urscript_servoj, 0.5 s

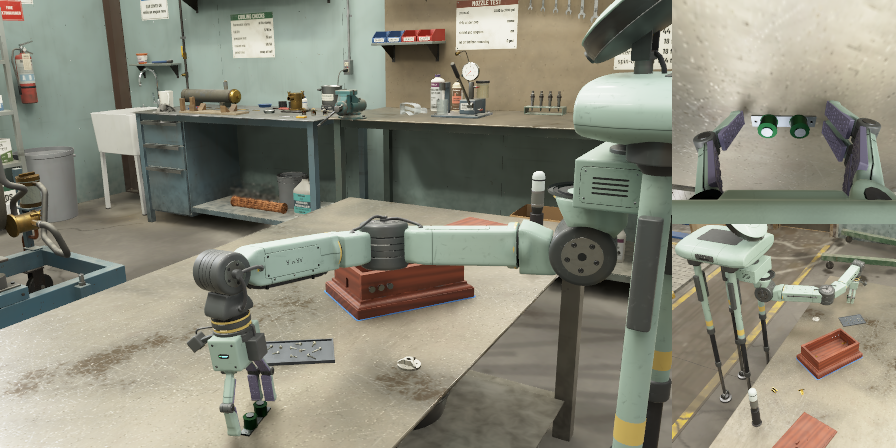R joints -12 87 -82 70 -89 99 66, 633 448 777, -12 -3 -99, 28 -96 -1, 98. Torso joints 581. Base. Camera -36 1133 1359, 55 -79 -27, -82 -57 -3
servoj([-0.2027, 1.5115, -1.4252, 1.2199, -1.5617, 1.7328, 1.1485])
rq_move(48)
set_torso([0.581])
set_base([0.000, 0.000, 0.0000])

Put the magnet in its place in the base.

servoj([-0.1910, 1.5559, -1.4096, 1.2669, -1.5591, 1.7478, 1.1850])
rq_move(90)
set_base([0.000, 0.000, -0.0001])
